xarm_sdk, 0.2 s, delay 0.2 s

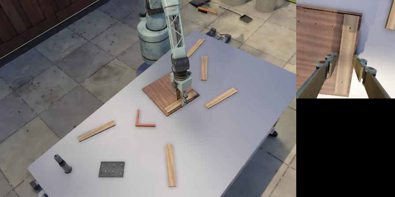R -121 -796 39, 0 0 -100, 22 -97 0, 50. Base. Camera -580 -1758 1404, 15 61 -78, 93 -36 -10
arm.set_servo_cartesian([-121.2, -796.3, 39.4, 180.0, -0.1, 12.9])
arm.set_gripper_position(243)
base.move(0.0, 0.0, 0.0)

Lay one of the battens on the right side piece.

arm.set_servo_cartesian([-94.3, -789.8, 55.6, 180.0, -0.1, 12.9])
arm.set_gripper_position(69)
